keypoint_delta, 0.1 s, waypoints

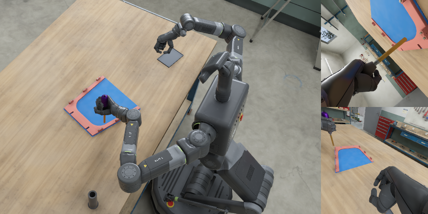R 183 1438 1413, -3 94 -35, -100 0 9, 0, tips 18 36 107, 18 58 108, 6 43 74, -10 40 66, -22 39 59. L -157 1430 1012, -99 9 -12, 10 -14 -98, 0, tips 35 -63 103, 20 -36 71, 6 -34 71, -9 -30 66, -21 -29 65. Base. Camera 1631, 10 80 59, 99 -12 0

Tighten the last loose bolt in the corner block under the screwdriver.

R500500501500500498500500498t500500499i500500500m500500500r500500500l500501499 L487510491501501497501501497t499499500i501492486m500491486r498488489l499490481 B500500500
